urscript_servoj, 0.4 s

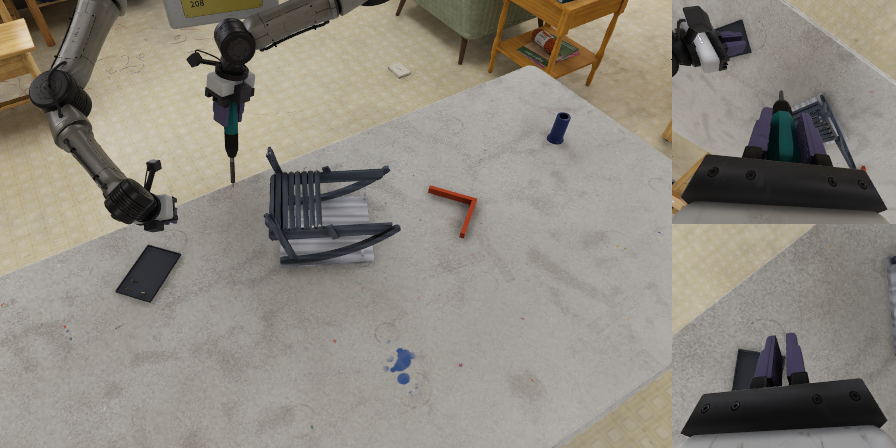R joints 64 32 -78 61 99 -94 37, 557 -234 113, -44 27 -85, 23 96 19, 10. L joints 103 17 -103 102 -85 62 -62, 489 -45 321, 10 -26 -96, -55 79 -27, 30. Torso joints 378. Base. Camera 1458 -31 1064, -62 14 -77, 25 97 -2
servoj([1.1238, 0.5611, -1.3604, 1.0708, 1.7333, -1.6480, 0.6541]) # right
rq_move(229) # right
servoj([1.7897, 0.2897, -1.8063, 1.7747, -1.4775, 1.0836, -1.0745]) # left
rq_move(174) # left
set_torso([0.378])
set_base([0.000, 0.000, 0.0000])

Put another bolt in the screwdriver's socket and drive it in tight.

servoj([1.1613, 0.5682, -1.4144, 1.0147, 1.5568, -1.5105, 0.1490]) # right
rq_move(228) # right
servoj([1.7847, 0.2980, -1.7899, 1.4769, -1.3176, 1.2300, -1.0936]) # left
rq_move(254) # left
set_torso([0.375])
